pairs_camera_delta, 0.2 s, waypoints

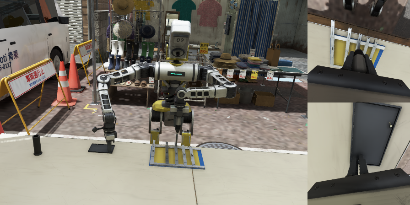R -271 285 1601, -4 93 36, -30 -35 89, 6. L 150 138 1617, -5 93 36, 100 7 -3, 30. Base. Camera 1608, 5 -94 -34

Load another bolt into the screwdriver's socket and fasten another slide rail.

R: position x=+0 y=-2 z=-1 grip=-6 | L: position x=+0 y=-1 z=+0 grip=-30
